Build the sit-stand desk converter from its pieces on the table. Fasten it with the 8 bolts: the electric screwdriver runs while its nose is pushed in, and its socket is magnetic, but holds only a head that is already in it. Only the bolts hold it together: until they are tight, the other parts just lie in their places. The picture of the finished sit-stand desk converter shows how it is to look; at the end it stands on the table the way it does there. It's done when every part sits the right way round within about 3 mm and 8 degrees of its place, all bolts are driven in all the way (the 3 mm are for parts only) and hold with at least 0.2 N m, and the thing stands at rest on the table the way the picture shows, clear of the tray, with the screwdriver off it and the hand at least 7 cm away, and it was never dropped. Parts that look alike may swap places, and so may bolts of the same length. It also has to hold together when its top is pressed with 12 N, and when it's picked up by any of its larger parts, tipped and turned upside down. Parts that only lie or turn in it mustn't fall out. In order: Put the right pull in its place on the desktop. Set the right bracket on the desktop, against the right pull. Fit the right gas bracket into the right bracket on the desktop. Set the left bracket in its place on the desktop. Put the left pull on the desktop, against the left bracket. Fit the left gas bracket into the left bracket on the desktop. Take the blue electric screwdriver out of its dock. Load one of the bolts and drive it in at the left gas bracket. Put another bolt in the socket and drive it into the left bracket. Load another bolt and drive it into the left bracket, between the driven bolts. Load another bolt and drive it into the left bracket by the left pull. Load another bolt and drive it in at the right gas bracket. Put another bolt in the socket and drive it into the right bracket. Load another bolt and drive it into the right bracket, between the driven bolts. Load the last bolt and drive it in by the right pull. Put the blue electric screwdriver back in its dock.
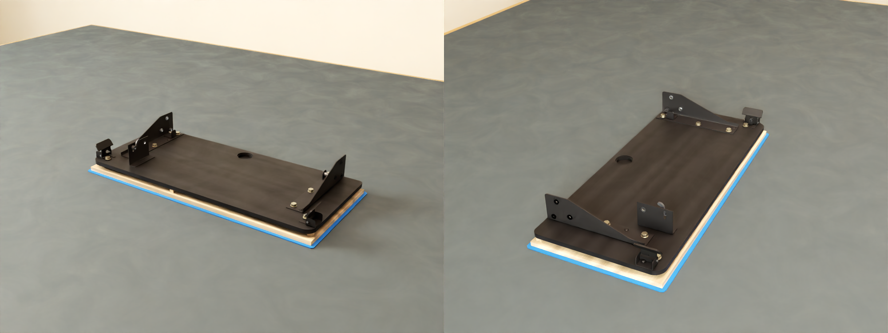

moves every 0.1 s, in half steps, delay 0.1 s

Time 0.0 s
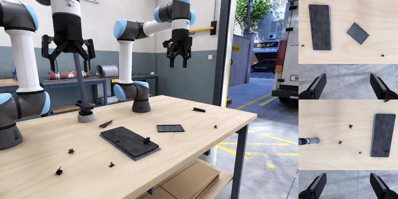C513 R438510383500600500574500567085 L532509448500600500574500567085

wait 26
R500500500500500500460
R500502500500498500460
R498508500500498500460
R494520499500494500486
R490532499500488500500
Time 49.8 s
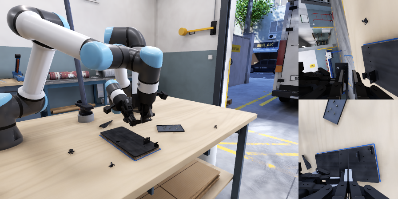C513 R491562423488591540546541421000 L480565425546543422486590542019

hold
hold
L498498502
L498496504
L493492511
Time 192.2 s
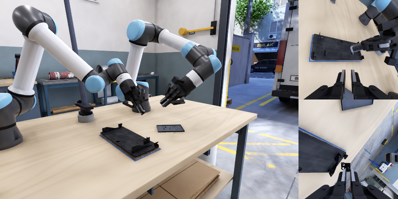C513 R486559445548574454584445499008 L515550448424565502458449575012

R420534515517452542500 L508510515459540491500
R420538513517450544500 L508514517455544491500
R420536511517452544500 L508516517455546491500
R422532511517452544500 L506516517457546489500
R426532509515454542500 L506518519457548489500
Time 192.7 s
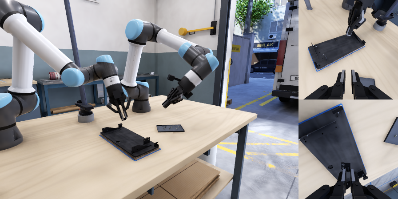C513 R465568449530594484591477534008 L518553452431572504492487599012

R428534510513458540500 L506518519457550489500
R441534509512466532500 L506516519459550491500
R453534507511472525500 L504516519461550491500
R465536504508480519500 L504516521463550490500
R478538501503488512500 L506516521463552490500
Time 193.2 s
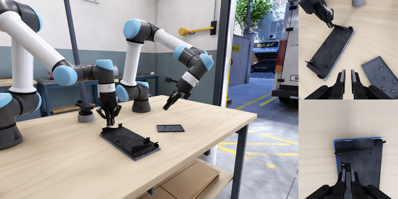C513 R449578452503600500578497562008 L519558458439579504538525589012

R488534501 L506518519463552490500
R492526501 L504516519465552490500
R496518502500500500500 L504516519465554490500
R500512502 L504516519467556490500
R500508502 L504516519469556488500
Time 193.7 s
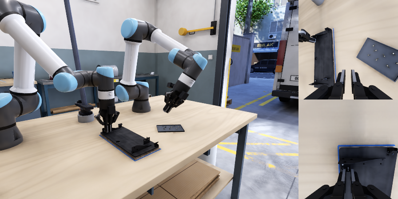C513 R446585452499600501576500565008 L521563463449586505577543547012

L506516519469556488500
L508516519471556489500
L506516519473558489500
L504516519473558489500
L504514519473560489500
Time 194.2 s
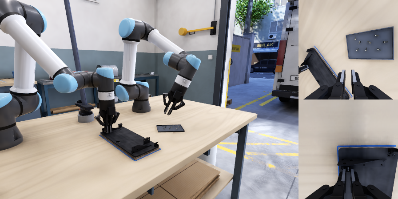C513 R446586452499600501576500565008 L522567468460592505591540487012

L504514519477560489500
L506516519479560489500
L506516519479560489500
L506514519479562487500
L506514519481560488500
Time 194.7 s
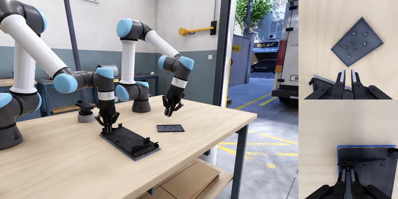C513 R446586452499600501576500565008 L524572473472596504569523432012

L506514519483562488500
L506518519485562488500
L506518517485562488500
L506518519488564486500
L504516519489562487500
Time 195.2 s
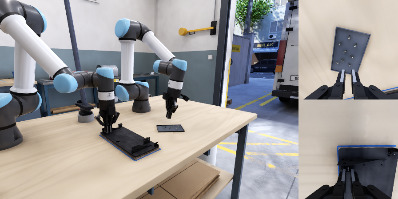C513 R446586452499600501576500565008 L525576478484599502520505402012

L506518519491562487500
L508518517493560487500
L508520517495556487500
L505522513495548489496
L503522510497536492500
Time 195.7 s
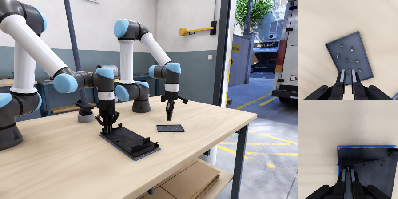C513 R446586452499600501576500565008 L527581483496600501465500406012

L503522508499524494500
L502522504500514498500
L502518502
L500510502
L500504502
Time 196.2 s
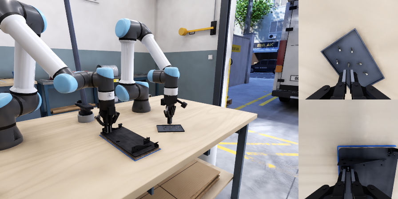C513 R446586452499600501576500565008 L528587484499600501450500413006

L500502500
hold
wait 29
R500502502
R498502502
R498504502
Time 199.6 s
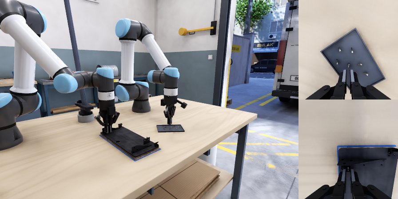C513 R446586452499600501576500565008 L528587484499600500450500413006

hold
R500504502
R500502500
hold
R500500498
